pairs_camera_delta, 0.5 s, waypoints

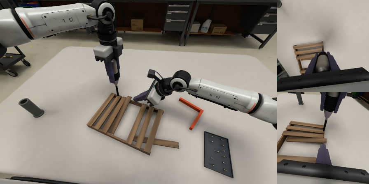R -10 37 583, -61 29 74, 41 -68 61, 0. L -112 -69 534, -1 69 72, 39 -66 64, 36. Base. Head 6 48. Camera 510, 0 -67 -74

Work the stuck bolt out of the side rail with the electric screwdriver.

R: position x=-62 y=-18 z=-2 rotation rx=+2.3 ry=-5.0 rz=+3.2 | L: position x=-1 y=+0 z=+1 grip=-36 | base forward=+0 left=+0 turn_left=+0.0
